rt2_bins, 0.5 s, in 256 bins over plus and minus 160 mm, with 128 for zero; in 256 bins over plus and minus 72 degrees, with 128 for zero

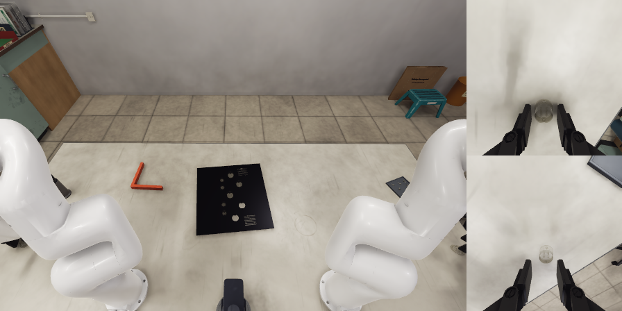R 189 -772 66, 0 0 -100, 75 -67 0, 37. L 210 742 29, 0 0 -100, -25 97 0, 39. Camera -82 0 806, 66 0 -75, 0 -100 0

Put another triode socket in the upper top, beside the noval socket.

0 128 128 128 128 128 128 148 128 128 128 128 128 128 216
